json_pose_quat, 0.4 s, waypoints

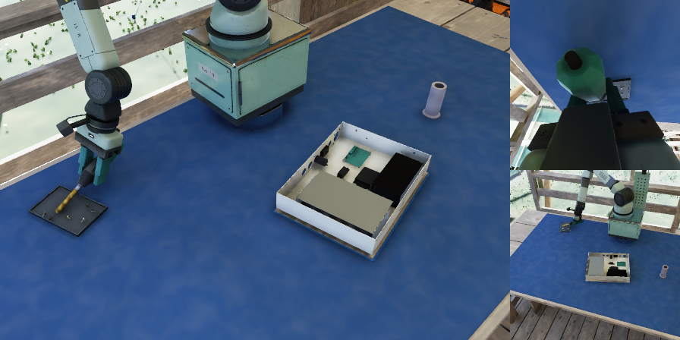R -2 -478 47, -3 -38 -92, 97 23 -13, 38. Camera 876 -760 830, -55 49 -68, 67 74 0
{"arm": {"position": [-0.002, -0.478, 0.047], "rotation": [0.105, 0.600, 0.776, -0.163], "gripper": 0.038}}

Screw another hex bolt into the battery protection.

{"arm": {"position": [-0.007, -0.483, 0.047], "rotation": [0.155, 0.619, 0.762, -0.105], "gripper": 0.028}}
